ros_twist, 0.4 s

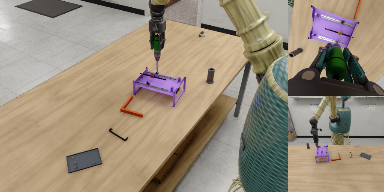R 563 -678 278, 0 -1 -100, 95 -33 0, 35. Base. Camera 414 646 946, 14 -78 -61, -99 -15 -3

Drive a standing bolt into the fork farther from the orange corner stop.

twist: {linear: {x: -0.001, y: 0.001, z: -0.004}, angular: {x: 0.00, y: 0.00, z: 0.00}}
gripper: {position: 0.025}
cmd_vel: {linear: {x: 0.000, y: 0.000}, angular: {z: 0.000}}
